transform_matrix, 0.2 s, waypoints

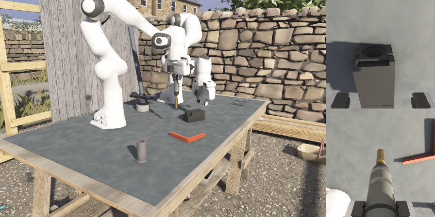R 387 -197 283, 2 1 -100, 89 -46 1, 31. L 441 44 117, 0 0 -100, 87 -49 0, 64. Camera 1057 -1378 490, -52 81 -27, 84 54 2
right matrix: 0.462 0.886 0.019 0.387 0.887 -0.463 0.005 -0.197 0.013 0.014 -1.000 0.283; gripper: 0.031
left matrix: 0.487 0.873 -0.004 0.441 0.873 -0.487 0.003 0.044 0.000 -0.004 -1.000 0.117; gripper: 0.064

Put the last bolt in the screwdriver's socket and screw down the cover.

right matrix: 0.463 0.886 0.015 0.386 0.886 -0.463 0.016 -0.196 0.021 0.006 -1.000 0.284; gripper: 0.000
left matrix: 0.547 0.837 -0.003 0.496 0.837 -0.547 0.003 0.124 0.000 -0.004 -1.000 0.122; gripper: 0.052
